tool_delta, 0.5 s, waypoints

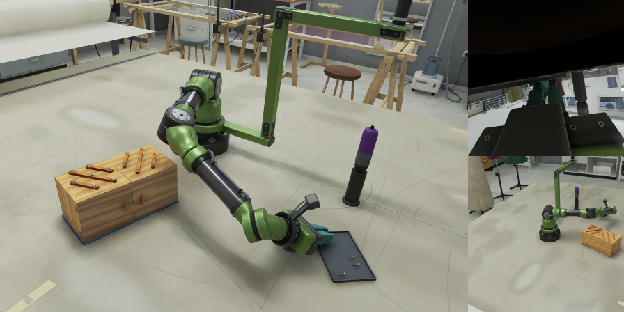R 249 567 621, 79 45 41, -46 0 89, 12. Camera 1348, 3 51 86, 100 -6 0

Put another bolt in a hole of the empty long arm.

R494502494501501500488
